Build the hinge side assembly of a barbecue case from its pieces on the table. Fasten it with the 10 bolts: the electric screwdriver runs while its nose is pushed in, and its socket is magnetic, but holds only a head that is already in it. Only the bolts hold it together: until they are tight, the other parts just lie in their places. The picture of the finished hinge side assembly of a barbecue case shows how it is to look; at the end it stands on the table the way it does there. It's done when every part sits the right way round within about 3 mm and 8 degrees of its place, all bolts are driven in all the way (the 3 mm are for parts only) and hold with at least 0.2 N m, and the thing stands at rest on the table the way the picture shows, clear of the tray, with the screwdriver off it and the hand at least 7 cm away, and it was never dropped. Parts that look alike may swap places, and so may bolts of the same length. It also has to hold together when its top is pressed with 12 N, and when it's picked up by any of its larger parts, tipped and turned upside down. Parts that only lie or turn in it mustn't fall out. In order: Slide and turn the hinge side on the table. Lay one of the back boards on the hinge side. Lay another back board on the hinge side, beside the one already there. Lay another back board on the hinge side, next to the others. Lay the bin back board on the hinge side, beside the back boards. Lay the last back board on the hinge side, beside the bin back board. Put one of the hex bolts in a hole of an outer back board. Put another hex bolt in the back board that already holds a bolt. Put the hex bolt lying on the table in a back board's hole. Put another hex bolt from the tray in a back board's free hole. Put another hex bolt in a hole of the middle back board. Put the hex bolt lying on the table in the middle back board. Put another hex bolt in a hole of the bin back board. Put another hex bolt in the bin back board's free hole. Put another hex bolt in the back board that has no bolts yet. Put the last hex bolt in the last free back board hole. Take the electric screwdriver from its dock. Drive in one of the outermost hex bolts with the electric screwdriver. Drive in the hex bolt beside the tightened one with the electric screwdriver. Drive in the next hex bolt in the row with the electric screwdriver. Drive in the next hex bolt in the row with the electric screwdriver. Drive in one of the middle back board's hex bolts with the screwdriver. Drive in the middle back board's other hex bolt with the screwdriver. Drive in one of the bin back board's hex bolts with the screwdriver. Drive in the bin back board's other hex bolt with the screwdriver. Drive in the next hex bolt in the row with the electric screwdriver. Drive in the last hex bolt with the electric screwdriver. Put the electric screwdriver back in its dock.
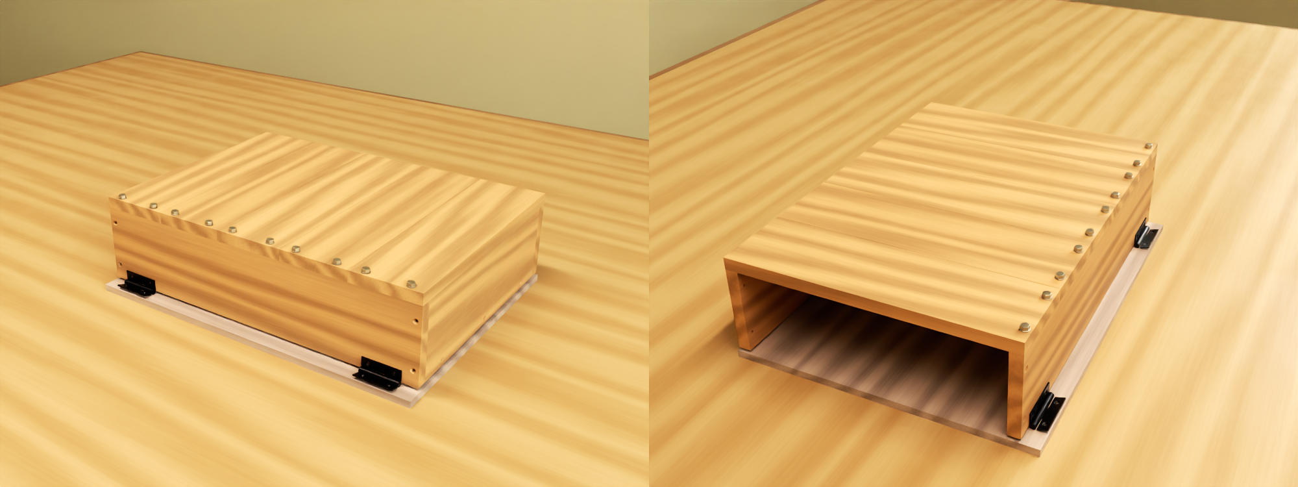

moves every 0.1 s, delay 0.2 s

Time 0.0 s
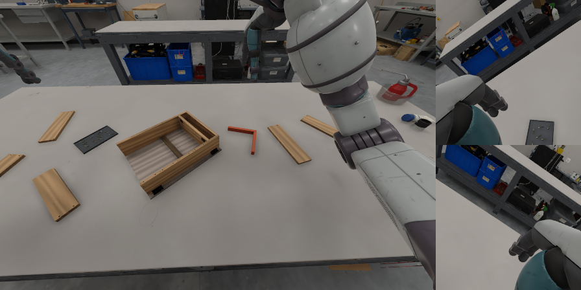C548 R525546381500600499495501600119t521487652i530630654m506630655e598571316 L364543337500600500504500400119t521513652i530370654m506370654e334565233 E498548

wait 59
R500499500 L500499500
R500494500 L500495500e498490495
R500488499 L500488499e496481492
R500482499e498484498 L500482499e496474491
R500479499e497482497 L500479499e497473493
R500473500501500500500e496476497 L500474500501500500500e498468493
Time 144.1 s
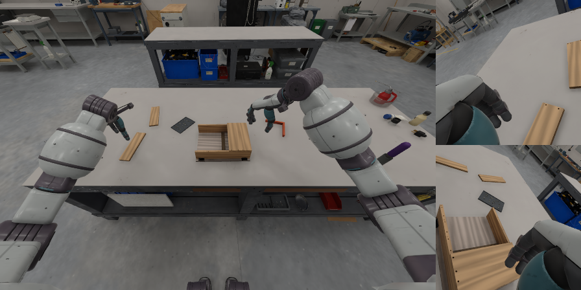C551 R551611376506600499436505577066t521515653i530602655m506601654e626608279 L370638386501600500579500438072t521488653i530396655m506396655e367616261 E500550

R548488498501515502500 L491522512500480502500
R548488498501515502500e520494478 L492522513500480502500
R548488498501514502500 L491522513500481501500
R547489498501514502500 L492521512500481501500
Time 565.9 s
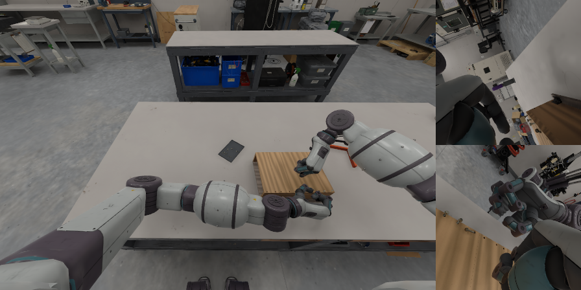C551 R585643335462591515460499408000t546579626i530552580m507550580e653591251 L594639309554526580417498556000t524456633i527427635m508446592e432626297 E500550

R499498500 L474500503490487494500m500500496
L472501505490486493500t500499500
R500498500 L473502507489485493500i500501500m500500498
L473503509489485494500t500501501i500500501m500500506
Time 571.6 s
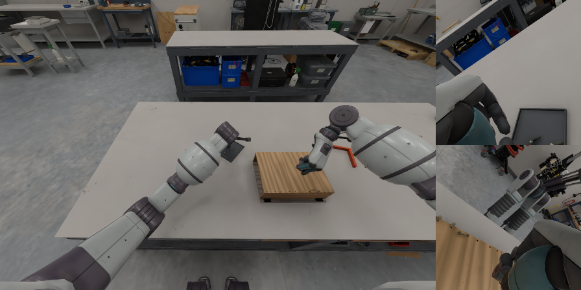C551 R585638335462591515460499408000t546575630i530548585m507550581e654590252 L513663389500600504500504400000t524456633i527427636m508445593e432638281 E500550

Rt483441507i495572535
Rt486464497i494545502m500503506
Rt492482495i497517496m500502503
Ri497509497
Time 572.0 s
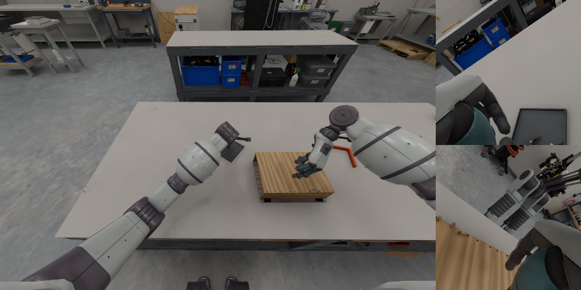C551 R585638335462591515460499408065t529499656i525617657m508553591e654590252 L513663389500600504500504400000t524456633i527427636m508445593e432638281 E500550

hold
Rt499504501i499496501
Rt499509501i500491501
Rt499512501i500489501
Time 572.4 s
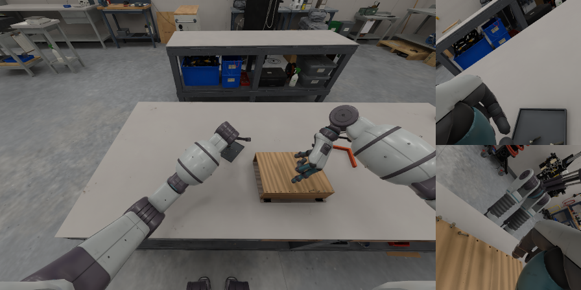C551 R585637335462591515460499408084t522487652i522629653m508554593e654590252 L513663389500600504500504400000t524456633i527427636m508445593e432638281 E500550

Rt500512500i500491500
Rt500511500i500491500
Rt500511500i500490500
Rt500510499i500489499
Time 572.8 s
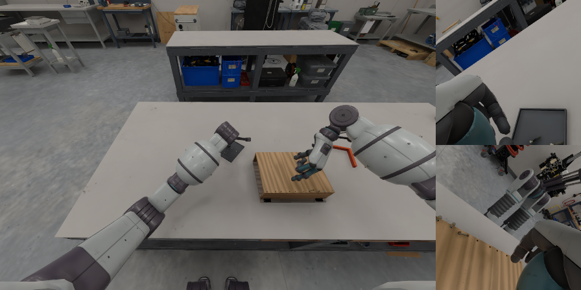C551 R585637335462591515460499408061t522503653i522614655m508554593e654590252 L513663389500600504500504400000t524456633i527427636m508445593e432638281 E500550

Rt500510494i500489493
Rt502511485i502490487
Rt502511482i502491483
Rt502506487i503491487
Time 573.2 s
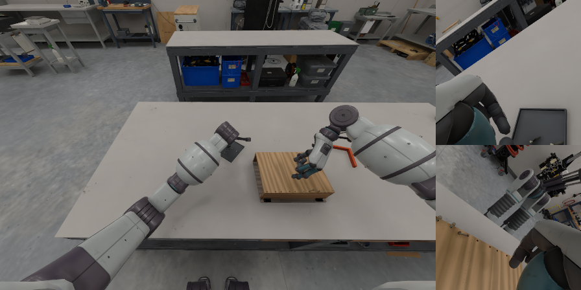C551 R585637335462591515460499408042t522515650i522600651m508554593e654590252 L513663389500600504500504400000t524456633i527427636m508445593e432638281 E500550

Rt501504493i501496493
Rt500505497i501496498
Ri500500499
Rt500506499i500497499m500500497
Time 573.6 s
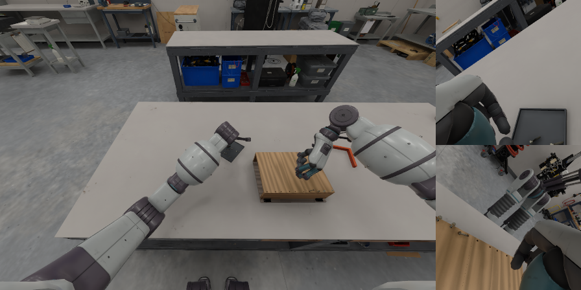C551 R585637335462591515460499408028t524524634i525591635m508554593e654590252 L513663389500600504500504400000t524456633i527427636m508445593e432638281 E500550

Rt501507498i501494498m500499496
Rt501509498i501491498
Rm500500496
Rt499495502i499504502m500501504
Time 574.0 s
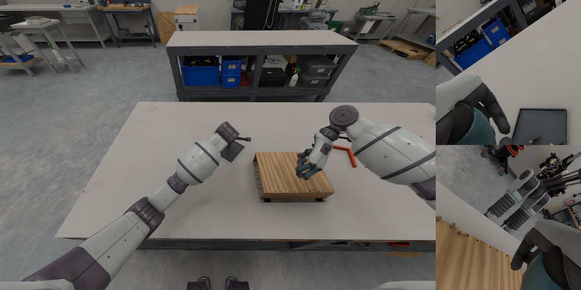C551 R585637335462591515460499408018t524531632i525586634m508554590e654590252 L513663389500600504500504400000t524456633i527427636m508445593e432638281 E500550

Rt499492502
hold
Rm500500501
hold
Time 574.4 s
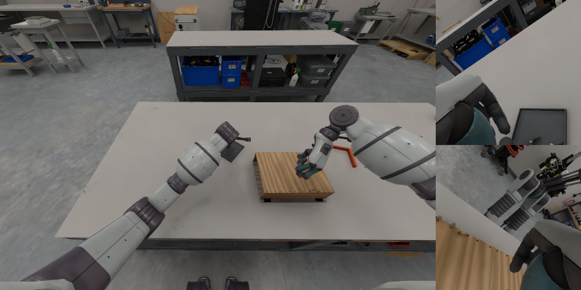C551 R585638335462591515460499408021t524529633i525587635m508554593e654590252 L513663389500600504500504400000t524456633i527427636m508445593e432638281 E500550

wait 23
Rt500501500i500499500
R499500497500502499500t500505500i500495500
R498500494500504498500t501506500i501494500
R496500489499508497500t501509500
R495500484498511496500t500508500i501495500
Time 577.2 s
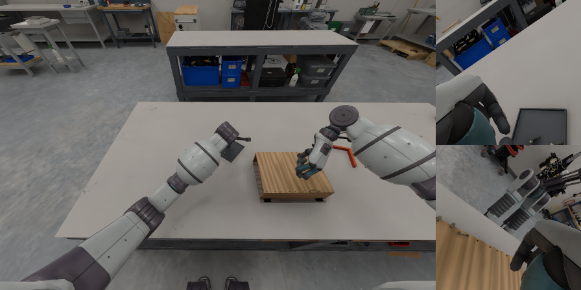C551 R585638334463592516459499409020t524530633i525586635m508554593e655589250 L513663389500600504500504400000t524456633i527427636m508445593e432638281 E500550

R494501481498514495500t500507500i501495500
R494501481499516495500t499506500i500495500
R495501482498517495500t500505500i500495500
R496500483498518496500t500504500i500495500
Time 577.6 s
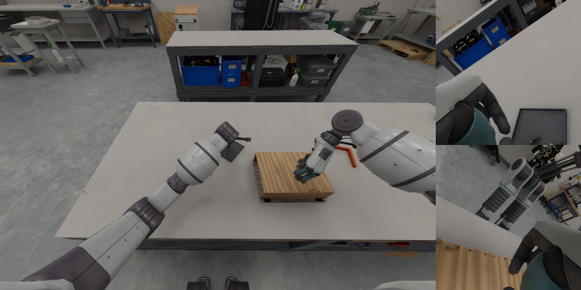C551 R583638328472594519444500417007t524539633i526579635m508554593e659584243 L513663389500600504500504400000t524456633i527427636m508445593e432638281 E500550

R498500484498519496500t500499500i500495500
R499501485498519497500t500501500i500497500
R500502487498519498500t500499499
R500501489498519498500t501504498i501496498m500500498
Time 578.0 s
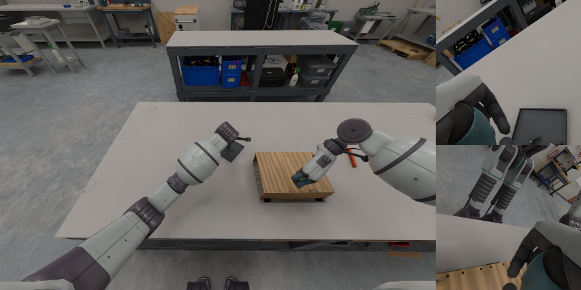C551 R582638321485596522425503434001t524542633i527574635m508554593e664575235 L513663389500600504500504400000t524456633i527427636m508445593e432638281 E500550

R501501490498519498500t501507497i502493497m500499496
R502501490498519499500t501508497i502492496
R503502491498519499500t499499502i499503502m500500502
R504502492498519500500
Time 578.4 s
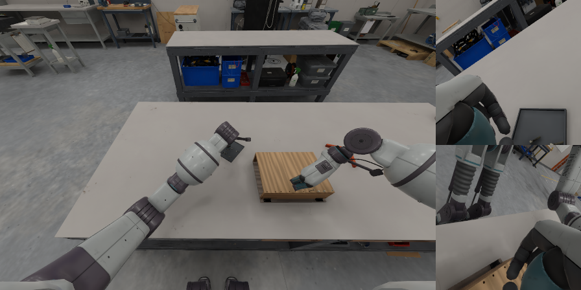C551 R583639317495598521410505457000t525547631i528568633m508554590e668563229 L513663389500600504500504400000t524456633i527427636m508445593e432638281 E500550

R505501494498519500500m500501503
R505500495498519500500
R505501495498519501500t500499500
R506502496498519501500
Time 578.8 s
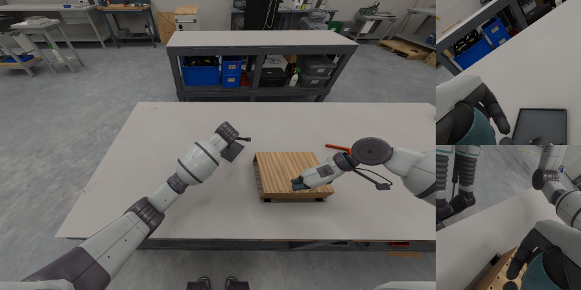C551 R585640314502598518402505482000t524545634i527572636m508554593e671546227 L512663389500600504500504400000t524456633i527427636m508445593e432638281 E500550

R507501496498519501500
R508501497498519501500
R508501498498519502500
R508502498498519502500
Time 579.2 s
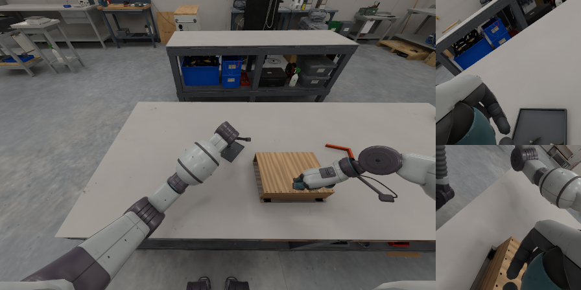C551 R587640312506599514401504509000t524544633i527573636m508554593e671529228 L513663389500600504500504400000t524456633i527427636m508445593e432638281 E500550

R509501499499520502500
R510501500499520502500
R510501501499519502500e495475505
R510502501499519502500
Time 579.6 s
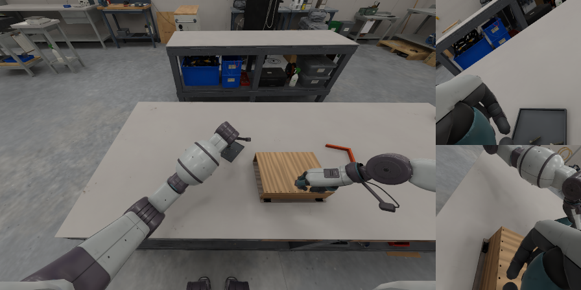C551 R591641311507599509407503536000t524544633i527573636m508554593e669516230 L513663389500600504500504400000t524456633i527427636m508445593e432638281 E500550

R511501501499519502500
R511501501499519502500
R512501501499518503500
R513501503500518503500
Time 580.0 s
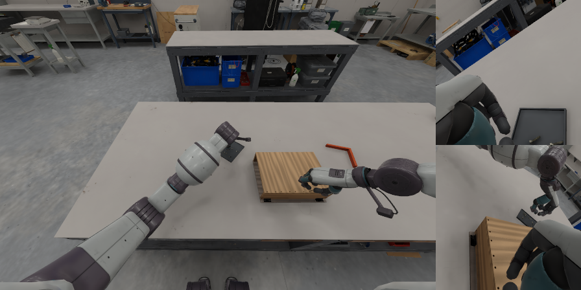C551 R595641311506600505420502560000t524544633i527573636m508554593e667509231 L513663389500600504500504400000t524456633i527427636m508445593e432638281 E500550

R514501504500519502500e505517475
R514502504500520502500
R515501506500520503500
R515501507501519503500
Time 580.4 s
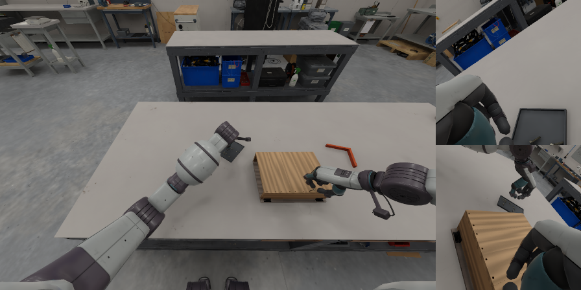C550 R600642312503600503438499579000t524544633i527573636m508554593e669515221 L512662389500600504500504400000t524456633i527427636m508445593e432638281 E500550

R516501508501518502500
R516501508501518502500
R514501507501515502500
R509501504501510501500
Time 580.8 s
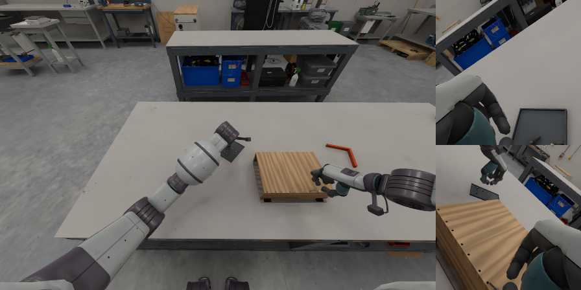C551 R607642315500600503461497592000t524544633i527573636m508554593e670520215 L513662388500600504500504400000t524456633i527427636m508445593e432638281 E500550

R505500502500505500500
hold
hold
hold
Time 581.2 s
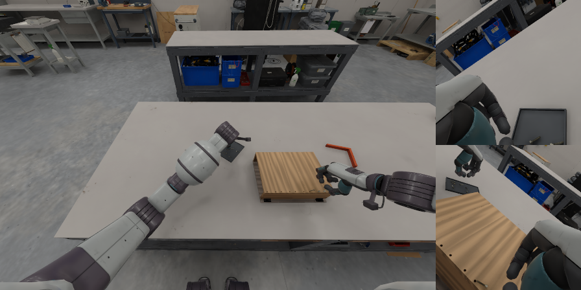C551 R610642316498600504473496596000t524544633i527573636m508554593e670521213 L513663388500600504500504400000t524456633i527427636m508445593e432638281 E500550

hold
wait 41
R498503499
R494506498500501500500
R489511497
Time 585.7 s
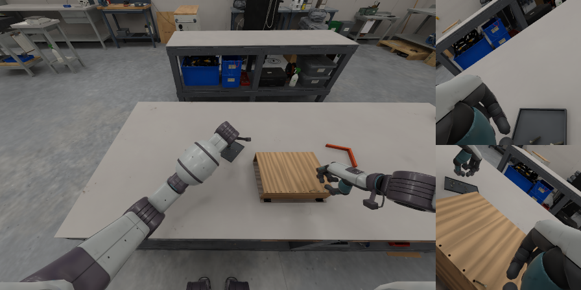C551 R610643316499600504473496596000t524544633i527573636m508554593e670521213 L513662388500600504500504400000t524456633i527427636m508445593e432638281 E500550

R485515497500501500500
R485518496500501500500
R489517497500501500500
R494513498
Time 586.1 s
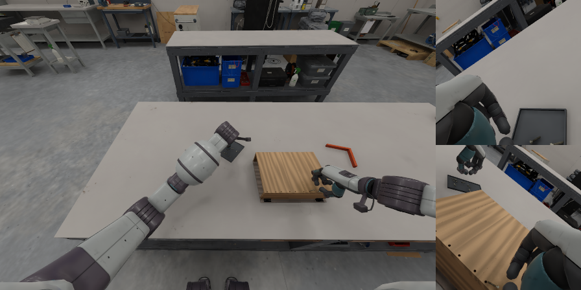C551 R605648315498600504475496597000t524544633i527573636m508554593e671527216 L513663388500600504500504400000t524456633i527427636m508445593e432638281 E500550

R498510499
R500506500
hold
hold
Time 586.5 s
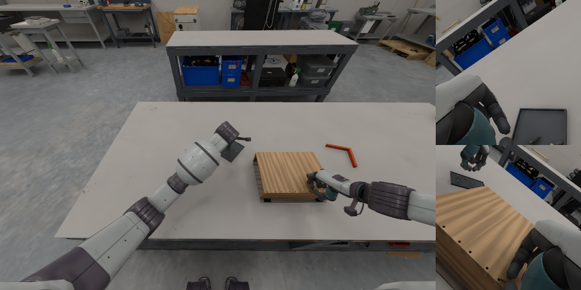C551 R603653314499600504475496597000t524544633i527573636m508554593e671531218 L513662388500600504500504400000t524456633i527427636m508445593e432638281 E500550

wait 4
R500502500
R500503500
R500504500
R500500500
hold
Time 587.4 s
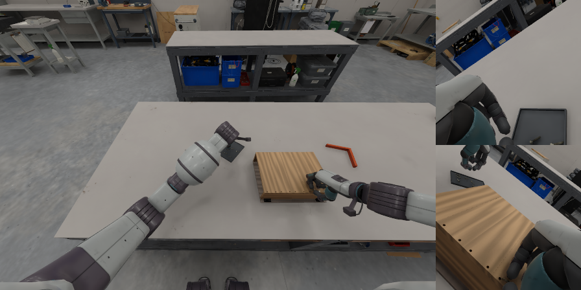C551 R603653314499600504475496597000t524544633i527572635m508554593e671531218 L513663388500600504500504400000t524456633i527427636m508445593e432638281 E500550

hold
R500500500
hold
hold
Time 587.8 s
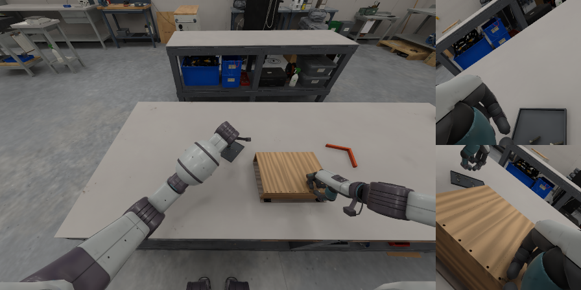C551 R603653314499600504475496597000t524544633i527572636m508554593e671531218 L513663388500600504500504400000t524456633i527427636m508445593e432638281 E500550

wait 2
R500501500
Ri500499500
Rt500502499i500498499m500500499
R500502500t501504499i501497499m500500496
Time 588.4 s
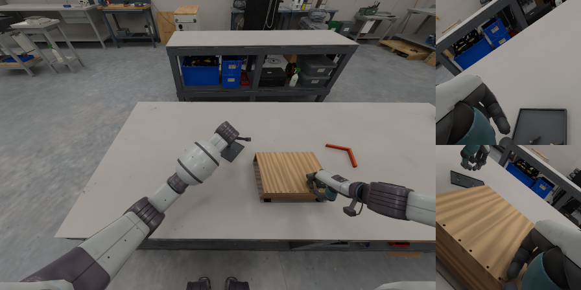C551 R603653314499600504475496597000t524544633i527572635m508554593e671531218 L513662388500600504500504400000t524456633i527427636m508445593e432638281 E500550

Rt501504498i501496498
R500500500m500500496
R500500500t500502499m500500496
R500500500i500499500m500500496
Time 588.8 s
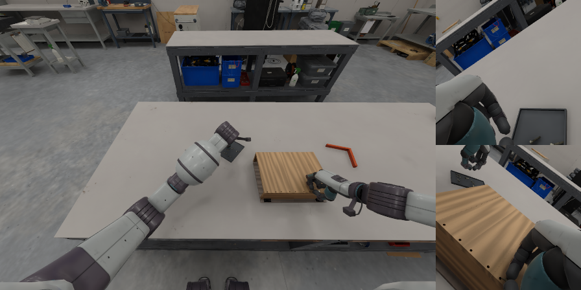C551 R603654314498600504475496597000t525548632i528568634m508554589e671531218 L513663388500600504500504400000t524456633i527427636m508445593e432638281 E500550

R500501500m500500496
R500501500t500501500i500499500m500500496
R500502500t500502500m500500496
Ri500499500m500500496
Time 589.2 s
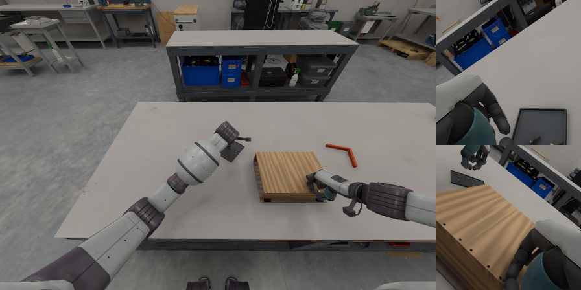C551 R603654314499600504475496597000t525549631i528567634m509554583e671531218 L513662388500600504500504400000t524456633i527427636m508445593e432638281 E500550

Rm500501497
hold
R500501500
hold
hold
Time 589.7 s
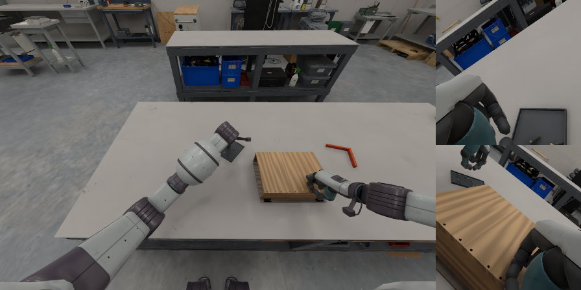C551 R603654314498600504475496597000t525550632i528567634m509555579e671531218 L513663388500600504500504400000t524456633i527427636m508445593e432638281 E500550

Ri500499500
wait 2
Re500495506
Rt500501500i500499500
R500500499m500500501
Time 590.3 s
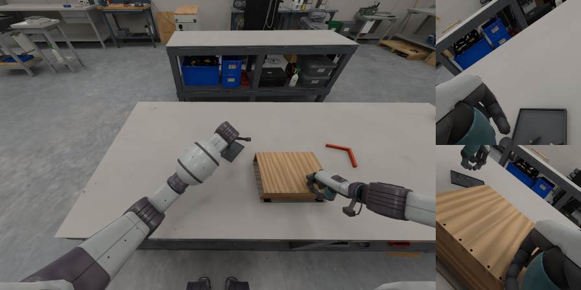C551 R603654315498600504475496597000t525550632i528567634m509555579e671531219 L512663389500600504500504400000t524456633i527427636m508445593e432638281 E500550

R499499499500501499500i500499500
R499492500501501496500m500500502
R499489500502500491500m500500502
R497487499503499487500m500499502
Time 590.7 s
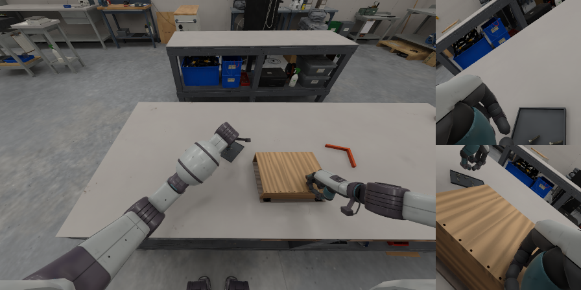C551 R603654315501600504476496597000t524550632i528566634m509555580e671531220 L512664389500600504500504400000t524456633i527427636m508445593e432638281 E500550

R496486499504500484500m500499502
R497488499504500485500m500500502
R498492500503500488500m500500502
R499496500
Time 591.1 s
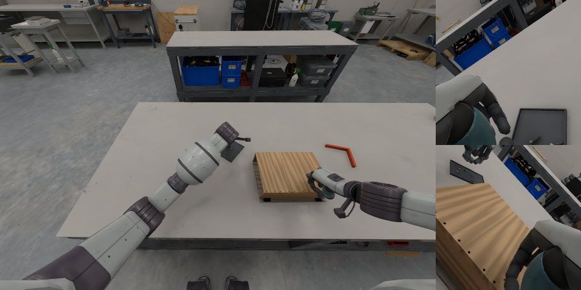C551 R603648315520598509475496597000t525550632i528566634m509555583e671532221 L513664389500600504500504400000t524456633i527427636m508445593e432638281 E500550

hold
R500500500500500499500m500500501
hold
hold
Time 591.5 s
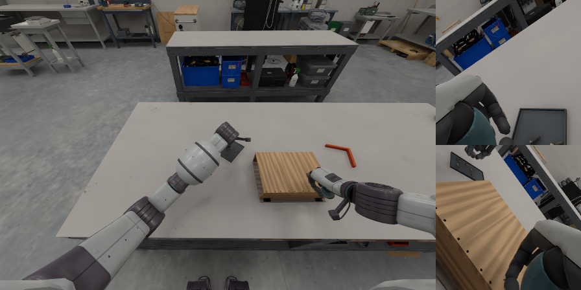C551 R603647315525596510475496597000t525550632i528566634m509555584e671534221 L513664389500600504500504400000t524456633i527427636m508445593e432638281 E500550

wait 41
R499497502500499500500
R496493505500497500500
R491485510500493500500
R486477515500488500500
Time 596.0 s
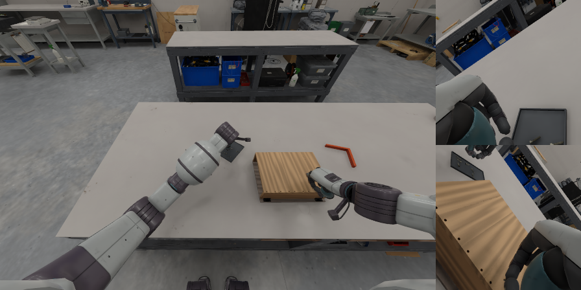C551 R603647315526596511474496596000t525550632i528566634m509555585e671533222 L513664389500600504500504400000t524456633i527427636m508445593e432638281 E500550

R482473519500485500500
R478474520500483501500
R475478518500482501500
R473482515500481501500
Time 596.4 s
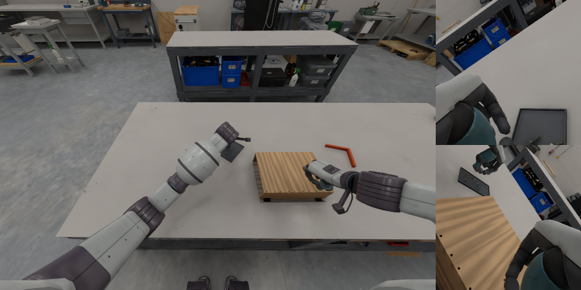C550 R597638322524596515457496590000t525550632i528566634m509555585e671533222 L513664389500600504500504400000t524456633i527427636m508445593e432638281 E500550

R470488513500481500500
R468493511500481500500
R467497509500481501500
R466501506500481501500
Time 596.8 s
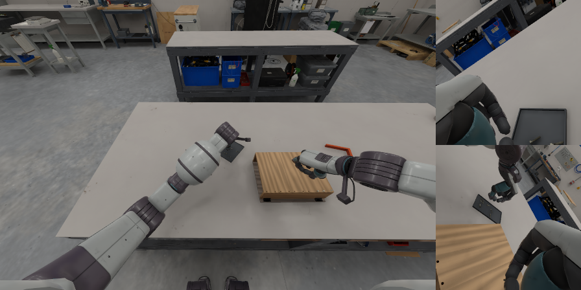C550 R584631328519596521435496576000t525550632i528566634m509555585e671540227 L513664389500600504500504400000t524456633i527427636m508445593e432638281 E500550

R464506503500481501500
R462510500500481500500
R462514498500481500500
R462518496500482500500
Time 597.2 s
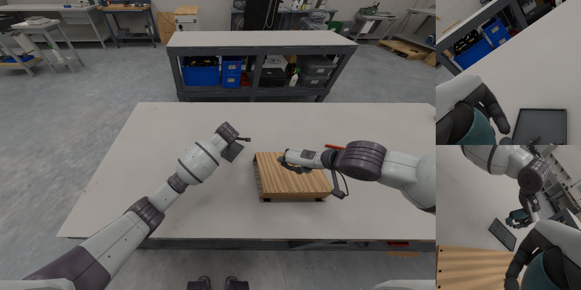C551 R570632330512596525417496556000t525550632i528566634m509555585e669553234 L513664389500600504500504400000t524456633i527427636m508445593e432638281 E500550

R462521495500483501500e489533523
R462523493500483501500
R463525491499484500500
R464527490499485500500
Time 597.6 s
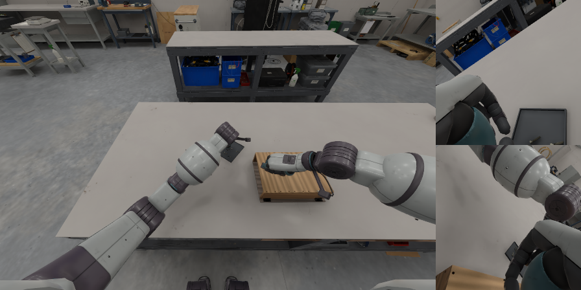C551 R554639328505596527406496533000t525550632i528566634m509555585e665567243 L513664389500600504500504400000t524456633i527427636m508445593e432638281 E500550

R465528489500486500500
R467529489500487500500
R468530487500488500500
R469531487500489500500
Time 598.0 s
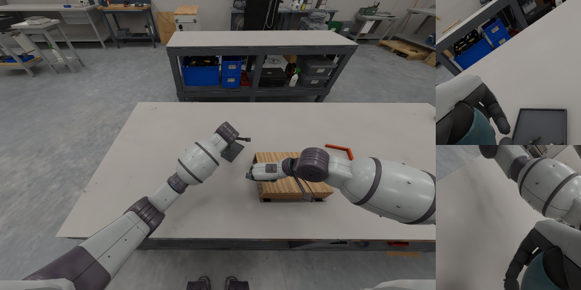C551 R539650324500596527401496512000t525550632i528566634m509555585e659581250 L513664389500600504500504400000t524456633i527427636m508445593e432638281 E500550

R471532487499490500500
R473530487498490501500
R478527490495492500500
R484522495491495500500
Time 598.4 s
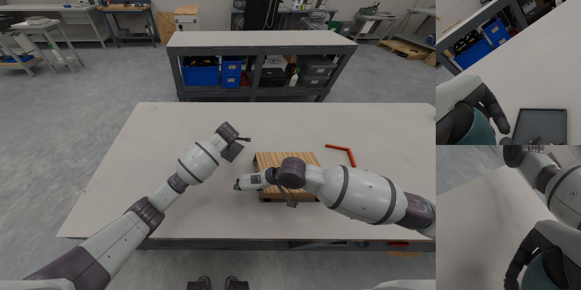C551 R527663319495596526400496497000t525550632i528566634m509555585e651592256 L513664389500600504500504400000t524456633i527427636m508445593e432638281 E500550

R491517499488497499500
R496513502485499499500e487505520
R499510503485500499500
R500506503488500499500
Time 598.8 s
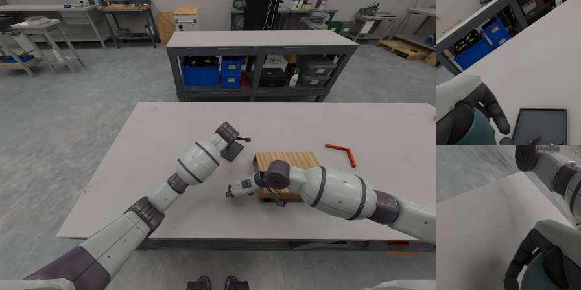C551 R521672316494599513401496490000t525550632i528566634m509555585e645597262 L513664389500600504500504400000t524456633i527427636m508445593e432638281 E500550

R500504501493500499500
hold
hold
hold
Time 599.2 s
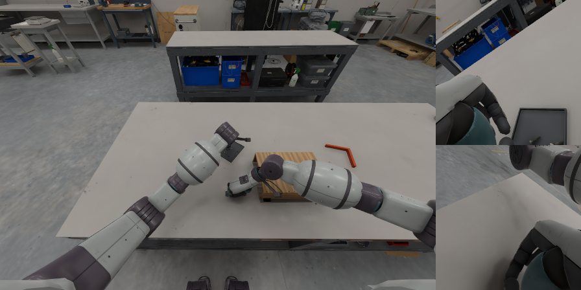C551 R521675317495600499401495491000t525550632i528566634m509555585e643599266 L513664389500600504500504400000t524456633i527427636m508445593e432638281 E500550

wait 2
R500501500
R500502500
R500503500
R500504500
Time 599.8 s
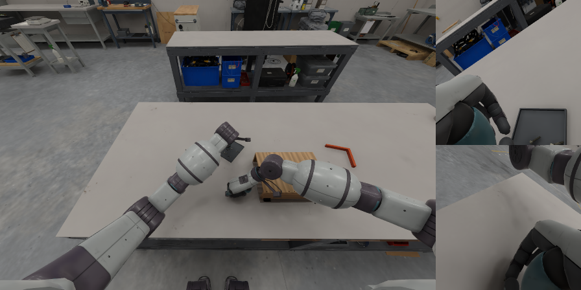C551 R521675317496600499401495491000t525550632i528566634m509555585e642599266 L513664389500600504500504400000t524456633i527427636m508445593e432638281 E500550

R500505500
R500505500
R500504500
R500500500t500500501i500500501
